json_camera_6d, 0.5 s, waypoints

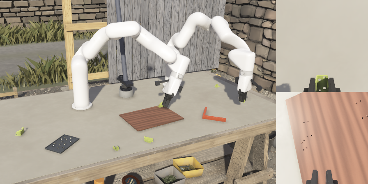R 162 58 1705, -37 93 4, -23 -14 96, 10. L 640 32 1805, 0 93 36, -71 25 -66, 16. Camera 765, 1 -93 -36
{"right": {"position": [0.162, 0.058, 1.705], "rotation": [-0.898, -0.351, -0.265, -0.231, -0.135, 0.963], "gripper": 0.010}, "left": {"position": [0.640, 0.032, 1.805], "rotation": [0.702, 0.257, -0.664, -0.712, 0.250, -0.656], "gripper": 0.016}}

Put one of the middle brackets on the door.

{"right": {"position": [0.087, 0.115, 1.556], "rotation": [-0.980, -0.042, 0.197, 0.201, -0.172, 0.964], "gripper": 0.010}, "left": {"position": [0.455, 0.029, 1.796], "rotation": [0.185, 0.352, -0.918, -0.983, 0.054, -0.178], "gripper": 0.008}}
